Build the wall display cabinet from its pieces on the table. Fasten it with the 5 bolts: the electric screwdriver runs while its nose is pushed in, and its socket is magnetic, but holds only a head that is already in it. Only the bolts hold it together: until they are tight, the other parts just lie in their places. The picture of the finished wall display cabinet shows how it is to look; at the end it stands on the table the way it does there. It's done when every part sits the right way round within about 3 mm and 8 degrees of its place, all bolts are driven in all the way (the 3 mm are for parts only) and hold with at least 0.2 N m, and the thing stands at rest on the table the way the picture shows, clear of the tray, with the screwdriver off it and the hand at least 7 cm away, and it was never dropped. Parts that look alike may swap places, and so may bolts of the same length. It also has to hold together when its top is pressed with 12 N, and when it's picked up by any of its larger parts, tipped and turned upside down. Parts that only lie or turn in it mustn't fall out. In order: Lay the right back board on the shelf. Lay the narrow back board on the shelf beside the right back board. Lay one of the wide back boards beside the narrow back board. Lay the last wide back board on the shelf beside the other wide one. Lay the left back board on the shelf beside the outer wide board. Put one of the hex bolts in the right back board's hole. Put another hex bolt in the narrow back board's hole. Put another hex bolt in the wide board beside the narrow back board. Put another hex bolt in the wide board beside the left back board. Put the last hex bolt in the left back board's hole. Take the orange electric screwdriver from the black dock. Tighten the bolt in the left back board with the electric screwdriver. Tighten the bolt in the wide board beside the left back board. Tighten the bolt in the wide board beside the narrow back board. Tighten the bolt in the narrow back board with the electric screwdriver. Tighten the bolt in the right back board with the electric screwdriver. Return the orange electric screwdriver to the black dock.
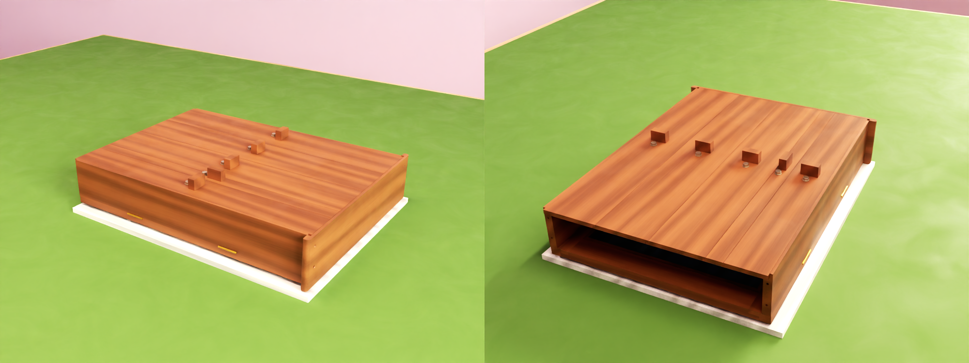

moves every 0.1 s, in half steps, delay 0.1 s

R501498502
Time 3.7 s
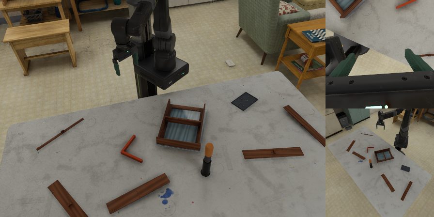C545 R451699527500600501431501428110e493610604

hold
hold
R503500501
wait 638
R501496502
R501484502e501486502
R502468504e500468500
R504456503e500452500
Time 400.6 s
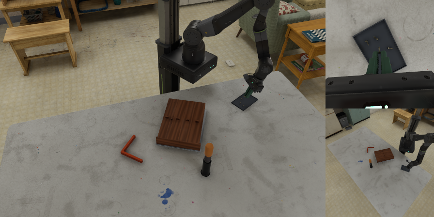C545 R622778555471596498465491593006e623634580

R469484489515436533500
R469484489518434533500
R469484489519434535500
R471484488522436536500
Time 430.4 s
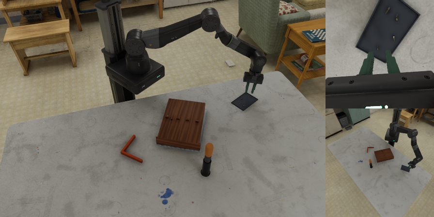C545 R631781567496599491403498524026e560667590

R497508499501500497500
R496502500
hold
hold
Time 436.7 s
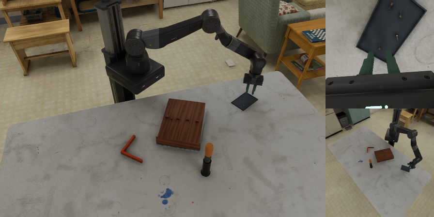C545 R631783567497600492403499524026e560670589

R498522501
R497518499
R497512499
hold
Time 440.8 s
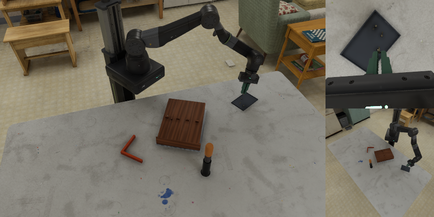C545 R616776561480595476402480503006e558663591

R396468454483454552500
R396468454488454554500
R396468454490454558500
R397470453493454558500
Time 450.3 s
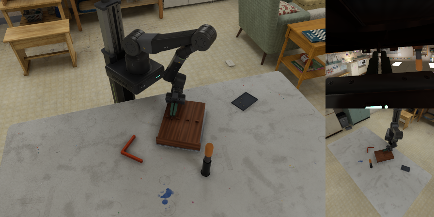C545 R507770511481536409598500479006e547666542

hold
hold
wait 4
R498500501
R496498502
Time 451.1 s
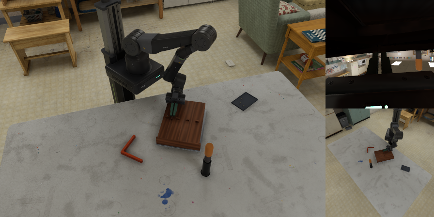C545 R508770511481536409598500479006e547666542

hold
R496500502
R498502501
R498502501
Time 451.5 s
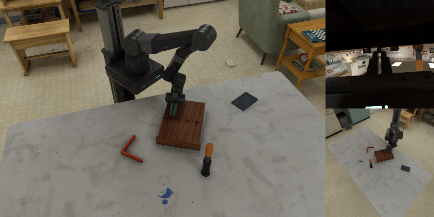C545 R507770511481537409598500479006e547666542

hold
R498500501
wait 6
R498500501
R498502501
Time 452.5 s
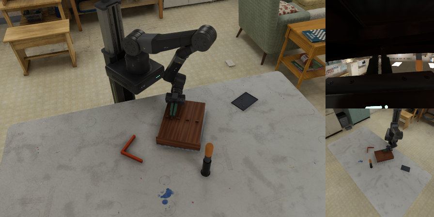C545 R507770511480537409598500479006e547666542

hold
R498502501500500500514
R498502501500500500507
hold
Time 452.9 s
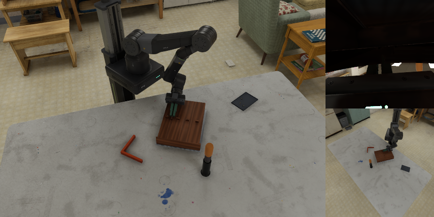C545 R507771511480537409598500479006e547667541

hold
hold
hold
hold
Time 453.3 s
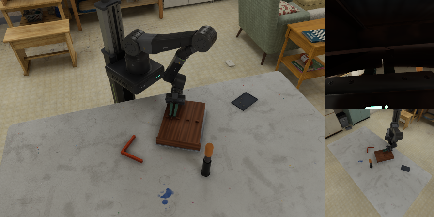C545 R507771511480537409598500479013e547667541

hold
hold
hold
hold
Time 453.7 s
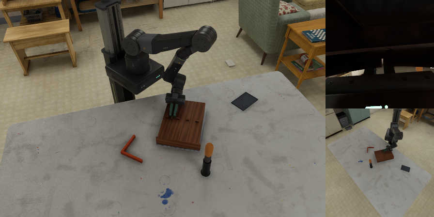C545 R507771511480537409598500479013e547667541

hold
hold
hold
hold
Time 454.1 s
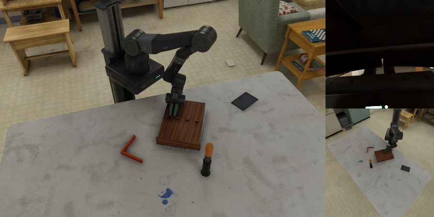C545 R507771511480537409598500479013e547667541

hold
hold
hold
hold
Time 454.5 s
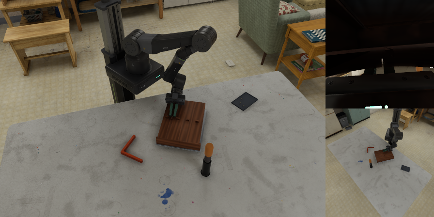C545 R507771511480537409598500479013e547667541

hold
hold
hold
hold
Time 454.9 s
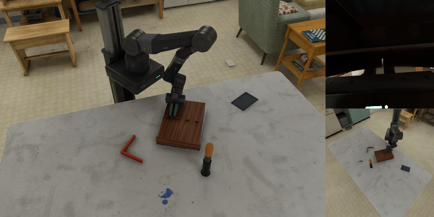C545 R507771511480537409598500479013e547667541

hold
hold
hold
hold
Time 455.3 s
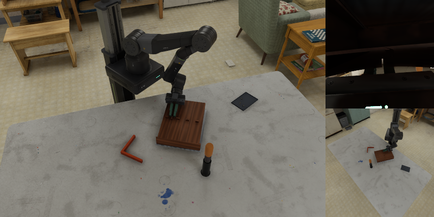C545 R507771511480537409598500479013e547667541

hold
hold
hold
hold
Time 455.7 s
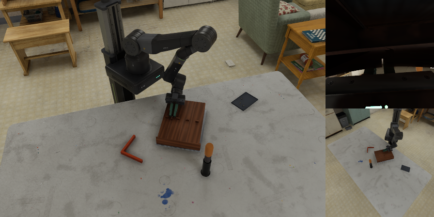C545 R507771511480537409598500479013e547667541

hold
hold
hold
hold
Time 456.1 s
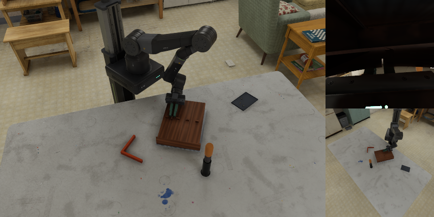C545 R507771511480537409598500479013e547667541

hold
hold
hold
hold
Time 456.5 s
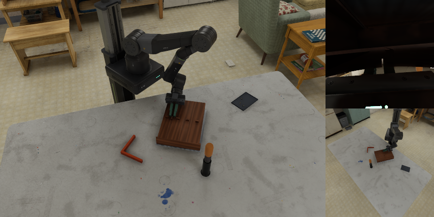C545 R507771511480537409598500479013e547667541

hold
hold
hold
hold
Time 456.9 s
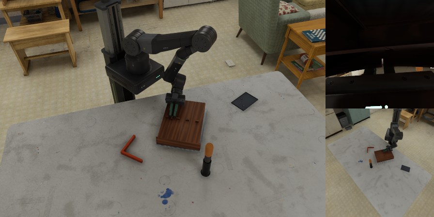C545 R507771511480537409598500479013e547667541

hold
hold
hold
hold
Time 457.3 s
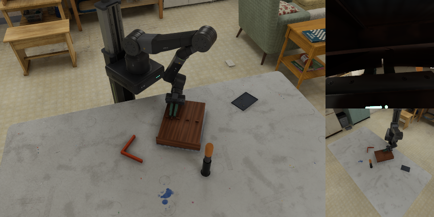C545 R507771511480537409598500479013e547667541

hold
hold
hold
hold
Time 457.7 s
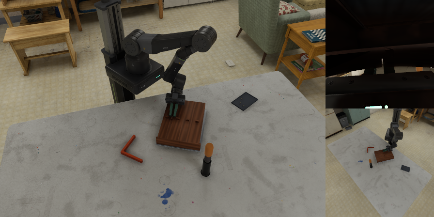C545 R507771511480537409598500479013e547667541

hold
hold
hold
hold
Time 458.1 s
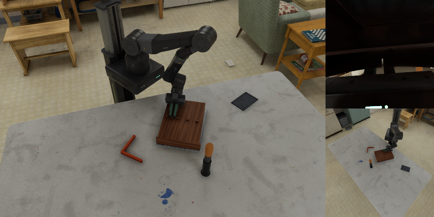C545 R507771511480537409598500479013e547667541

hold
hold
hold
hold
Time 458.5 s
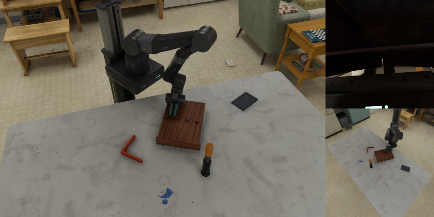C545 R507771511480537409598500479013e547667541

hold
hold
hold
hold
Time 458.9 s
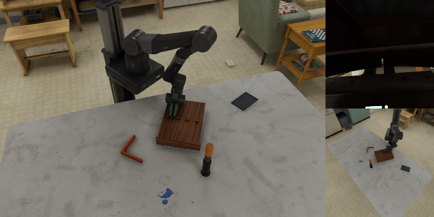C545 R507771511480537409598500479013e547667541

hold
hold
hold
hold
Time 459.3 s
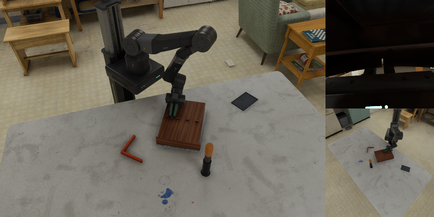C545 R507771511480537409598500479013e547667541

hold
hold
hold
hold
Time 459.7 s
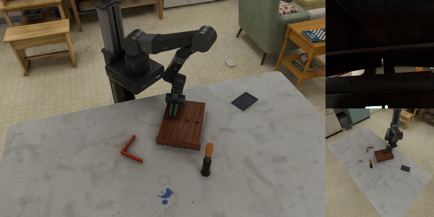C545 R507771511480537409598500479013e547667541

hold
hold
hold
hold
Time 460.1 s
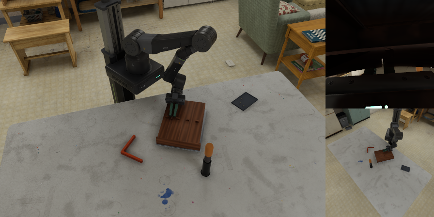C545 R507771511480537409598500479013e547667541

hold
hold
hold
hold
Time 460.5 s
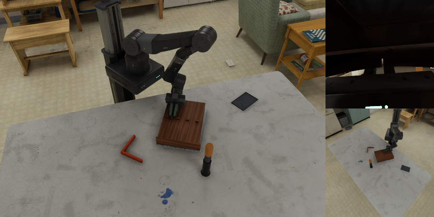C545 R507771511480537409598500479013e547667541

hold
hold
hold
hold
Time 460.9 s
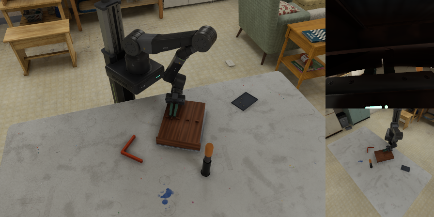C545 R507771511480537409598500479013e547667541

hold
hold
hold
hold
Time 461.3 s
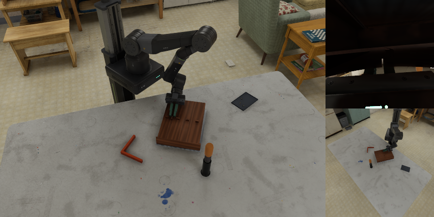C545 R507771511480537409598500479013e547667541

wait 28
R498498501
R498492501
R499482503
R501468506500502500500
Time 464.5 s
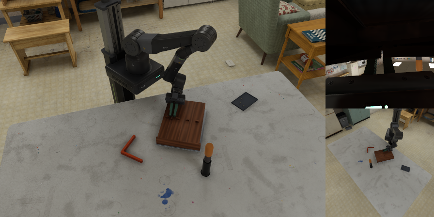C545 R507770511480537409598500479013e547666542

R506456511500504500500
R524454514496510502500
R541458517495516503508
R564472522496526500500
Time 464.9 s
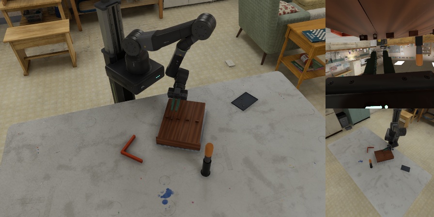C545 R510762513477536410597500475013e547656551

R581486524496534500513
R590494529501536497500
R591500530506536494505
R591504530510536490500
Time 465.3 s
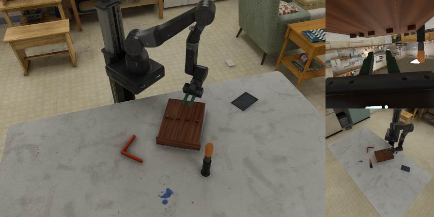C545 R529758518454535418587499451031e550648572

R590508531516534487505
R591510530520532482500
R593512529523528479508
R593516529525524475500
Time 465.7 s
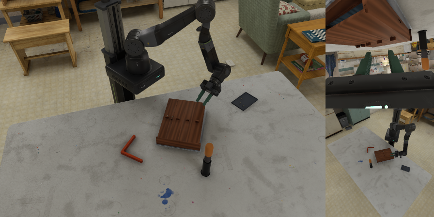C545 R547760524441548435574499433036e551648578

R593518529530522470500
R596520530531518465500
R598522529532514462500
R603524531534510461500
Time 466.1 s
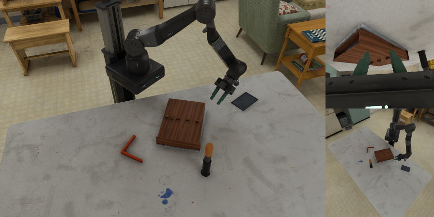C545 R571765532447575460561500420044e551648578

R606526532535508459500
R608530532534506454500
R607532531535502451500
R602532529531498452500
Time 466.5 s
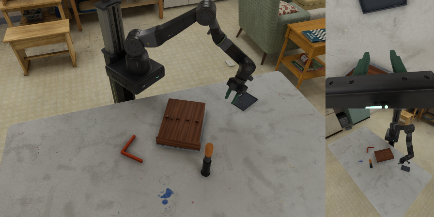C545 R596772539473595485557503418044e551650575

R593532525527498454500
R571532518521498464500
R547532511515498474500
R522526506508498485500
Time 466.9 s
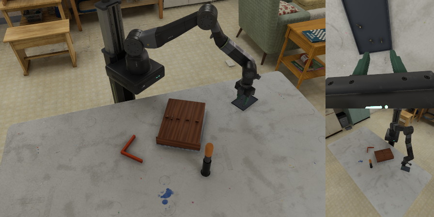C545 R614779544502600503558501419044e553654572

R503516501
R496508500502500499500
hold
hold
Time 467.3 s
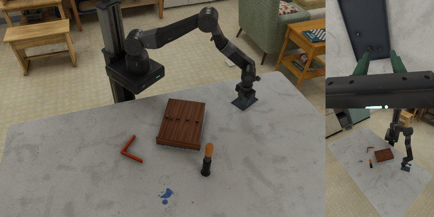C545 R616782545506600505559501419044e554657571

hold
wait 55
R497502499500498500469
R496510497500496500500
R496518497500496500500
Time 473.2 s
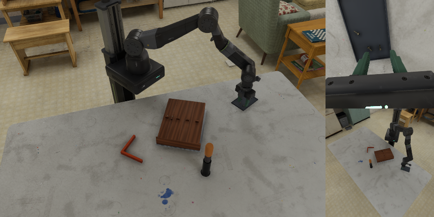C545 R616783545506600505560501420044e554657570

R496524497499496498500
R496524497499496498500
R496516497
R499506498
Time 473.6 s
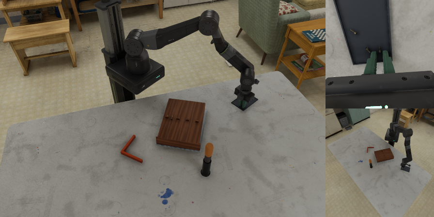C545 R616788544506600505562500421013e555661570

hold
hold
R497498499500500500487
hold
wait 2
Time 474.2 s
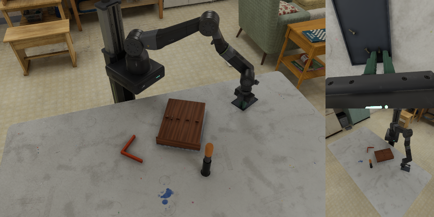C545 R616789544506600505562500422013e555662570

hold
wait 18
R498494501
R498486501
R490470499497500504500
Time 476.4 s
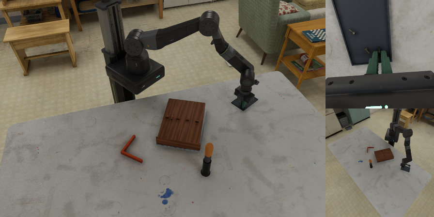C545 R616789544506600505562500422006e555662570

R478456494494500510500
R456450485486502521500
R429452477480502534500
R407454471473502542500
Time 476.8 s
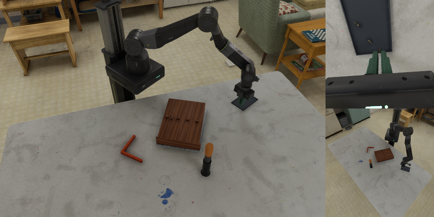C545 R613782543501600502562501421006e553656571

R395458466466500546500
R388462465462496548500
R387462463462494548500
R387464463462492543500
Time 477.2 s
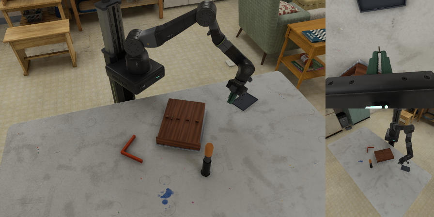C545 R590772535467592477561502421006e551650574

R387466463463488541500
R390468464463482536500
R393472462465478532500
R394474464468476529500
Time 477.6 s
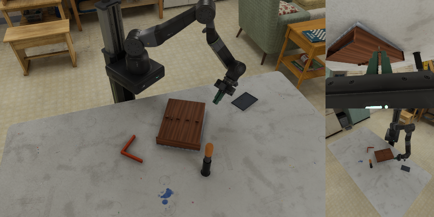C545 R569765528447572454566501425006e550648577

R396476463470472525500
R396480463474468519500
R398486462479464516500
R401492465485462510500
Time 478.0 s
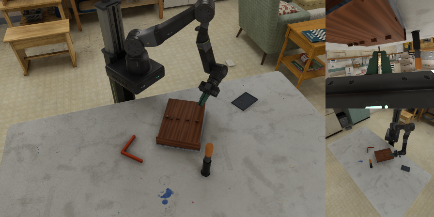C545 R544759519449544426582499443006e549647575

R405496467489462506500
R414506471496464502500
R429516477500470500500
R449528485502478499500
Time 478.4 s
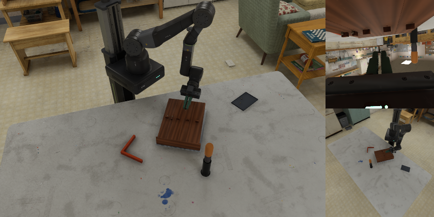C545 R525758513467535412594500465006e547648561

R471536493502488499500
R487532498
R497520499500498500500
R497510499
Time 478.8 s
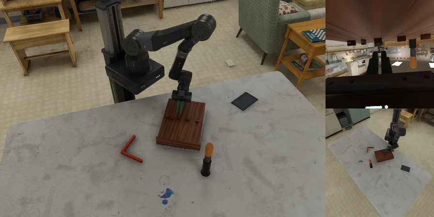C545 R516766510480536409598500478006e547657549

hold
hold
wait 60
R498500501
R497506499
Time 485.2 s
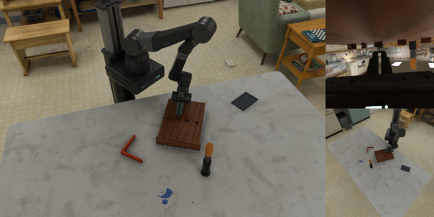C545 R516767509480536409598500479006e547659548

R498512496
R498512496
R499508498
R498504501
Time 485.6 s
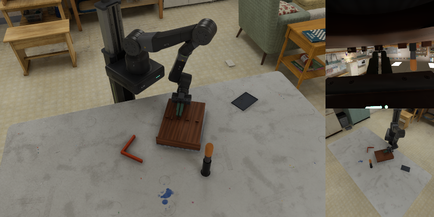C545 R516769509480536409598500479006e547661547

R498504501
hold
hold
hold
